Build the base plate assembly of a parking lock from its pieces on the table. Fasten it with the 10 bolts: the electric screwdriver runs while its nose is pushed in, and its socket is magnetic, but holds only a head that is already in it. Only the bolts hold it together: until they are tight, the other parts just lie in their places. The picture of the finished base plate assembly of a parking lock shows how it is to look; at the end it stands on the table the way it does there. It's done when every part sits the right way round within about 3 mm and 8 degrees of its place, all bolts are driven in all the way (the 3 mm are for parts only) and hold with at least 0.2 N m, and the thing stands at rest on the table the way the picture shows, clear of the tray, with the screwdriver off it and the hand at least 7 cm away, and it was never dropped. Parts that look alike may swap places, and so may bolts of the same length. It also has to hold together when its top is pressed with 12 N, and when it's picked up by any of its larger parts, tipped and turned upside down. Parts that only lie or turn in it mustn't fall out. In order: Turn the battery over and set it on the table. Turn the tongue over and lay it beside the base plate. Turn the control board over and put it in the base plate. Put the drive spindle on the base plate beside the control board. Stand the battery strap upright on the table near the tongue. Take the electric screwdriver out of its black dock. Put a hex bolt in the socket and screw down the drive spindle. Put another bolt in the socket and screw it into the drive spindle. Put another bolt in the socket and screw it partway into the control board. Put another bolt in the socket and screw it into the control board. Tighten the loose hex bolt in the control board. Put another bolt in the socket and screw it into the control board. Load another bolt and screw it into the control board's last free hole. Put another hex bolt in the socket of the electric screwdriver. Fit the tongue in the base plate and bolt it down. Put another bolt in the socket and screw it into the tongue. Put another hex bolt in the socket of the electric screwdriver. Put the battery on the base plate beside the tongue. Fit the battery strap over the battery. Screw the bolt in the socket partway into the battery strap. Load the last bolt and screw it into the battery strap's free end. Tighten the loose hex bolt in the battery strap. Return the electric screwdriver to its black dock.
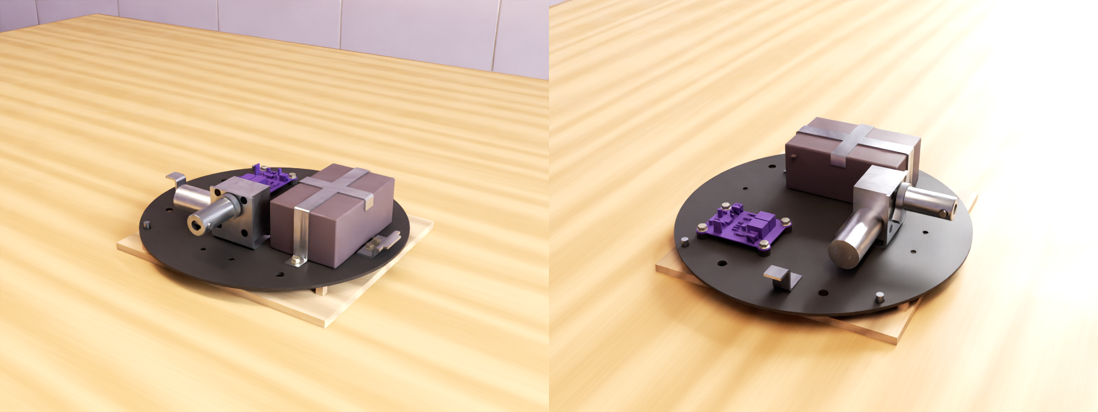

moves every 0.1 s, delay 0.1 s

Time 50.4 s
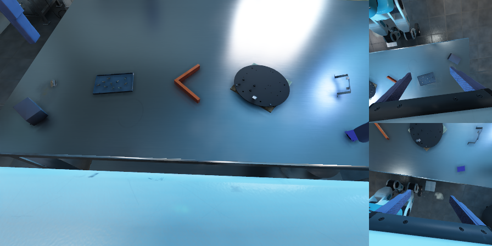C561 R589564280500600499600500496128e635514224 L413550322499600500400499503128e372515269 E502561

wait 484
E492497
E469489
E437477
E405466
E385459
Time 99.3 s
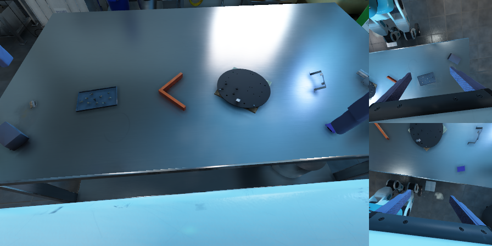C557 R580565293500600499599500513128e635515246 L399551306499600500401499487128e369516246 E493557

E381457
E393461
E421471
hold
hold
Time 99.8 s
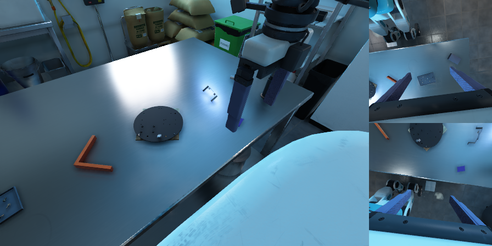C546 R535568324501600499577500564128e607518314 L376555238500600499423499436128e382520171 E460546

hold
hold
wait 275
E502500
E515499
E538498
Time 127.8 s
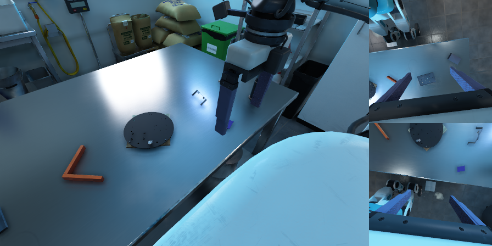C545 R532569325501600499574500567128e604519317 L376555233500600499426499433128e384520166 E458545

E567495
E596493
E621491
E641490
E654489
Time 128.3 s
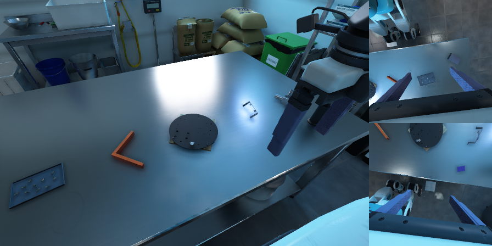C543 R571569300500600499596500527128e632519261 L390556287499600500404499473128e368521224 E485543

E660489
E659489
E649489
E632490
E609492
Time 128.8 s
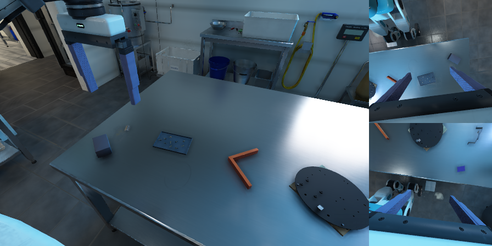C539 R599571221500600499583500444128e609520149 L472557350499600500417499556128e410522325 E534540

E581494
E549497
hold
hold
hold
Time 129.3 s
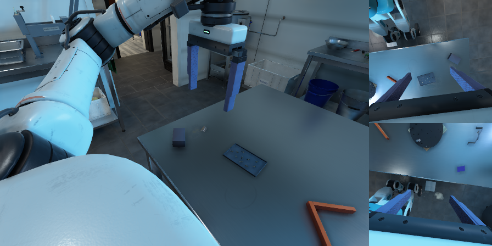C538 R590571187499600500559500419128e575521115 L515558351500600500441499581128e448523350 E554538

hold
hold
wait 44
R501500502 L498500501 B500500508
R502500508500498500500 L490500502500498500500 B500500523
R504500517500495500500 L478500505500495500500e479500496 B500500541
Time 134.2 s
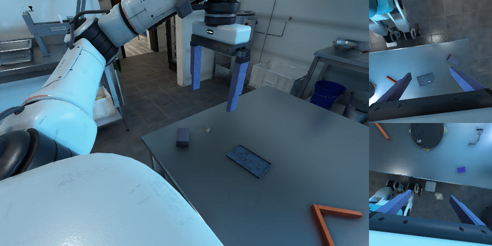C538 R590571187499600500559500419128e573517116 L514558352499600501441499581128e447523350 E555538

R505499523500494500500 L471500507500494500500e472499494 B500500553
R505499522500494500500 L473500505500494500500e474500494 B500500558
R504500514 L483500502500496500500 B500500556
R501500504 L496500500 B500500547
R499500494501501500500 L508500498500502500500 B500500532
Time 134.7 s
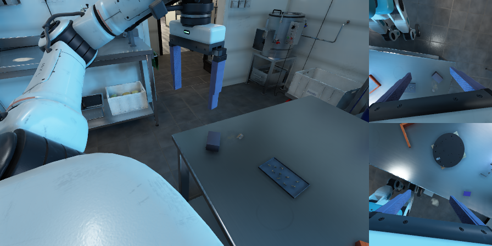C538 R592572196499600498565499424128e573503122 L504558353500600501434499575128e440524349 E555538

R497500483501504500500 L521500496500505501500 B500500514
R495501477501506500500 L529499494500506501500e528496506
R495501479500506500500 L527499494500505500500
R496500487500504500500 L517501496500504500500
R497499494 L507500499e508502501
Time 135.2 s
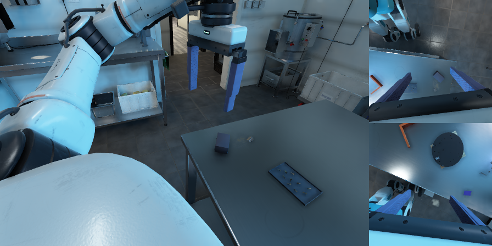C538 R590572187499600500559501419128e573518116 L515558351499600500441499581128e447522350 E555538

hold
hold
R500500499 L500500500
hold
hold
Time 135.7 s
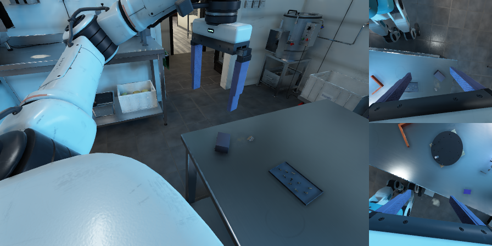C538 R590571186499600500558501419128e574521115 L516557351499600501442499581128e449521350 E555538

L500500500
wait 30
L500500500500500500460
L501503501500499500460
L502508504500498500460
L506517508500495500460
L511526513500492500480
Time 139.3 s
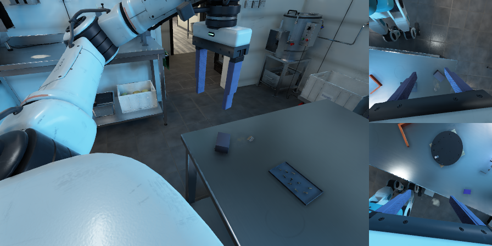C538 R590571186499600500558500419128e574521115 L517560352499600501440499580088e449522350 E555538

L514533518500489500500
L515538521500488500500
L516541523500487500500
L517542524501487499500
L517542524501487499500
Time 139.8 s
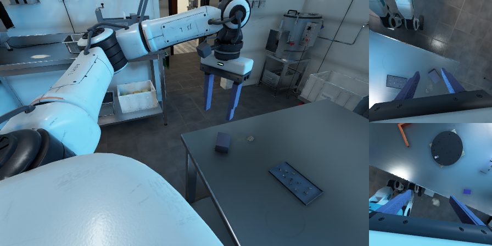C538 R590571186499600500558500419128e574521115 L525580363499600500423499564072e453528352 E555538

L515541523501487499500e513509502
L515541522501487499500
L517542521501487499500
L518542520500487500500
L518542519500487500500
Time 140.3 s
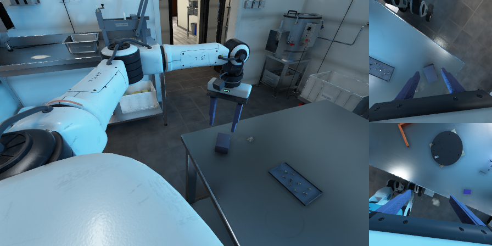C538 R590572186499600500558500419128e574522115 L534605375499600500410499543072e462535353 E555538

L515540517501489499500
L512535514501491499500
L508526510501494499500
L505518505501497499500
L503510502
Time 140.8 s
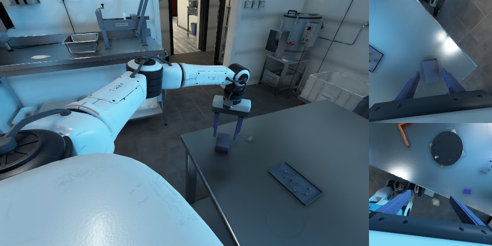C538 R590571186499600500558500419128e574522115 L540623383499600499404499527072e474543351 E555538

L501503501
hold
hold
hold
hold
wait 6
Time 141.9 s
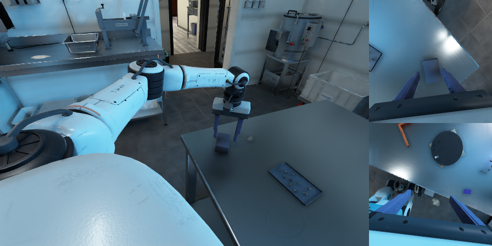C538 R590571186499600500558500419128e574522115 L541625383499600500404500527072e475544351 E555538

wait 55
L500502500
L499504500
L499509501
L498515502
L498517501
L499516501
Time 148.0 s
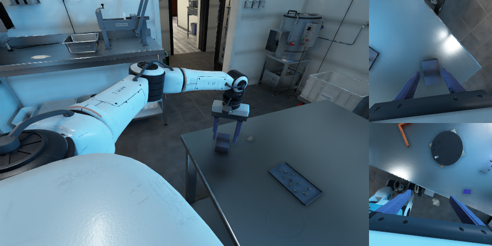C538 R590571186499600500558500419128e574522115 L541629384499600500404500527072e475546351 E555538

L500512500
L499507500
L500503500
L500501500
hold
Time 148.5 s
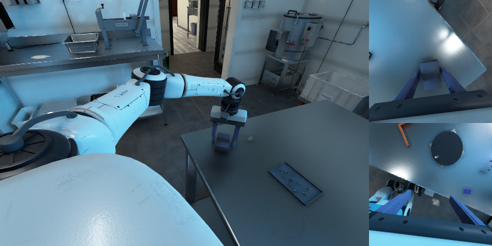C538 R590571186499600500558500419128e574522115 L540634384499600500404499527072e476548350 E555538

L500500500500500500460
L500500500500500500460
L500500500500500500460
hold
L500500500500500500460
L500500500500500500490
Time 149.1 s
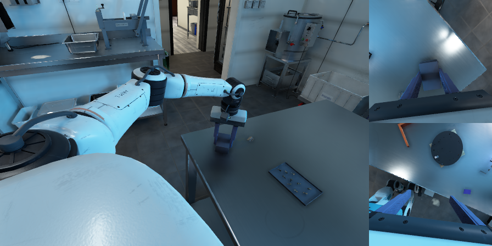C538 R590571186499600500558500419128e574522115 L540634384499600500404499527053e476548350 E555538

L500500500500500500490
L500500500500500500490
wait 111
R500501500500501500500
R501502501501504500500
R501504502501507501500e499505499
R502507502501511502500e499505499 Le500497501
R502508503502514502500e501509498
R503510505503518502500
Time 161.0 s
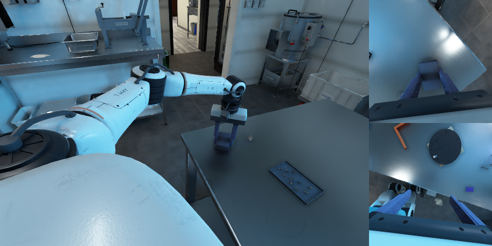C538 R590572187497600502546503411128e574524114 L540633384499600500404500527053e476546351 E555538

R503514506503521503500e504514500
R503515507502523503500e505517501
R502516510502524504500e506517503
R501518512502526505500e508518504
R501519514501527505500e510518506
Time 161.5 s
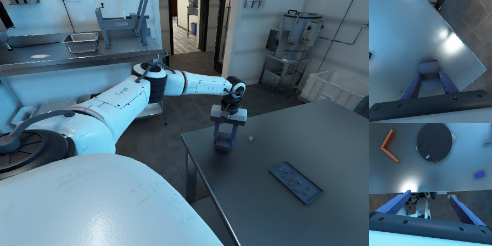C538 R591579190493599508509508401128e577531115 L540633384499600500404499527053e476546351 E555538

R500519517501528505500e511517508
R499520518500528505500e512516510
R499520520499528505500e513514512 Le499503500
R498519521498528505500e515511514
R497519521497528504500e516510516
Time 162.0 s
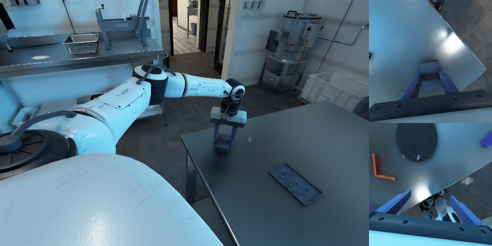C538 R591592200489599513457507410128e583543120 L540635384499600500404499527053e476547350 E555538

R497518520496526503500e516507517
R496517518496525503500e515504517
R497515517495524501500e514501517 Le501497500
R497514515495523500500e513500518
R497514513495521499500e512497516 L501500500
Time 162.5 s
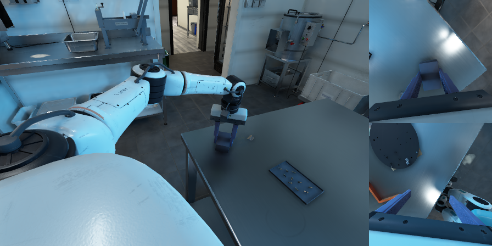C538 R590600211489599510418497442128e592545130 L540633384499600500404499527053e476547351 E555538

R499513510496519498500e511496515
R500510508496518498500e510495514
R501508506496516498500e508495513
R502507505497513497500e507493511
R501507503498511497500 Le500499500
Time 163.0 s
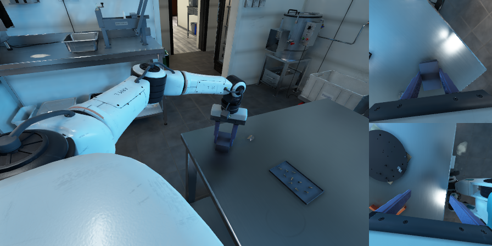C538 R590607216495600504403496476128e598543139 L540633384499600500404499527053e476547351 E555538

R501504502498509498500
R501503501498506498500
R501503500499503499500e502497503
hold
hold
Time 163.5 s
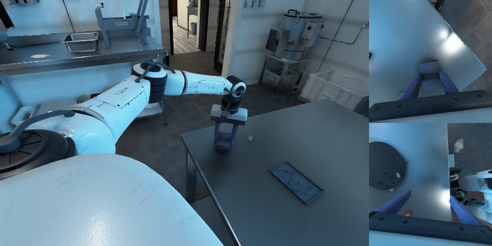C538 R590609218499600501400499491128e600540143 L540632384499600500404499527053e476546351 E555538

hold
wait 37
E498500
E483502
E456506
E422510
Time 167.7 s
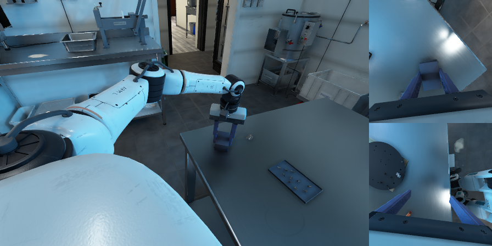C538 R591608219499600501401499489128e601539144 L537632385499600500403499525053e473546350 E554538

E392514
E373517
E367518
E377517
E399513
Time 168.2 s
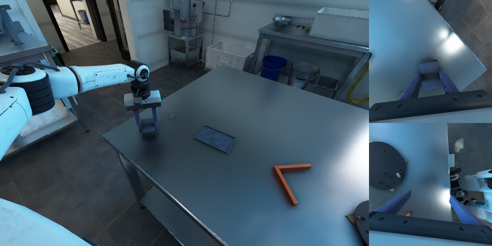C542 R582607271499600500422499437128e631537213 L448630382499600500405499469053e412544318 E521543

E433509
hold
hold
hold
hold
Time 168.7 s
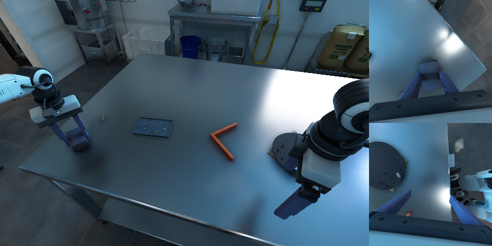C545 R561606298499600500450499413128e628536262 L397629353500600499422499437053e386543282 E500545

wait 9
R500500500500500500476
R498499501500501502500 L500497500
R495499502499501504500 L501493500
R492499504497501508500 L503487499501499499500
R488499506496502512500 L507483497501499497500
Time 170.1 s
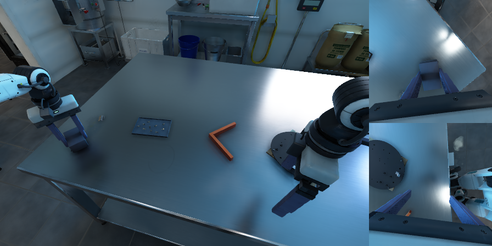C545 R559605299494600498450496414107e628537262 L397628353500600500423500437053e385542280 E500545

R484498508496503515500 L516482495501498493500
R482497510496503517500 L525483492502496490500
R481496511495503518500 L533487489502494487500
R481496510494503518500 L538489487503494484500
R480496510494503518500 L539490487503494483500
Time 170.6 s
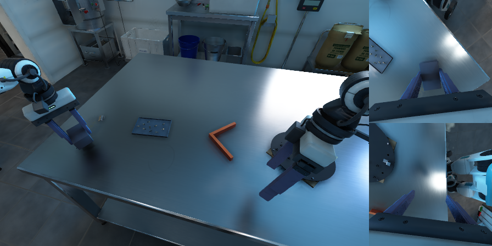C545 R551604303467594491450475417104e629539260 L407620349514599504428513432053e380540275 E500545

R480494510494503519500 L538489487502494483500
R481494511494503519500 L539489487501494482500
R481494512494503518500 L541489486501494482500
R481493511493503518500 L541490487501494483500
R481492511493503518500 L541490488501494482500e493503487
